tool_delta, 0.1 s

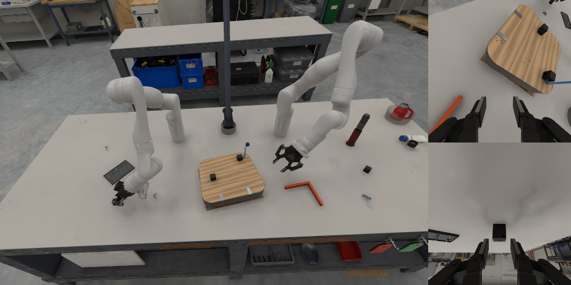R -511 878 520, -71 70 -2, 3 0 -100, 37. L 282 796 630, -55 84 -4, -63 -38 68, 46. Camera 929, -3 71 71, 100 5 0

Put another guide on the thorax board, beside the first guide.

R500500500500500500500 L466466467503492485500
